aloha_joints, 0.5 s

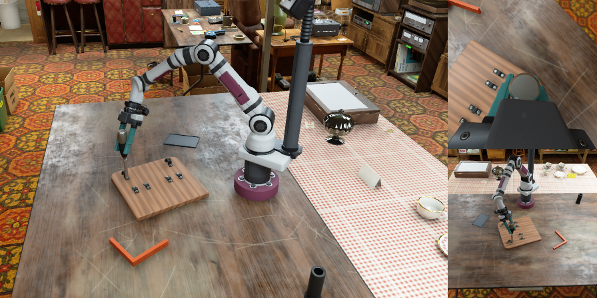R joints 72 37 90 23 59 -112, 259 -424 160, 50 0 -86, -1 -100 0, 32. Camera 1142 506 932, -74 -42 -52, -51 86 3
[1.260, 0.640, 1.570, 0.399, 1.026, -1.952, 0.40]

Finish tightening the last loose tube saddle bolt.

[1.263, 0.648, 1.567, 0.402, 1.022, -1.956, 0.00]
